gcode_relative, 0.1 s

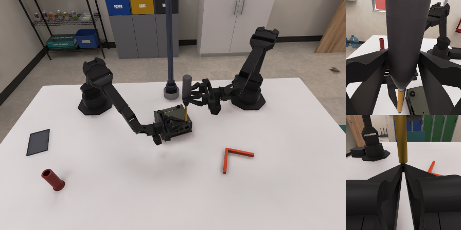R 384 51 157, -23 97 -10, 97 23 0, 2. L 382 58 311, 4 -99 -10, -100 -4 -1, 35. Camera 974 6 810, -70 0 -71, 2 100 -2

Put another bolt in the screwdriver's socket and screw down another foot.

T1 G91 G1 X0.1 Y-0.1 Z-0.5 A0.0 B0.0 C0.0 S0.0
T2 G91 G1 X0.5 Y-0.3 Z-1.0 A-0.2 B0.3 C-0.1 S24.5
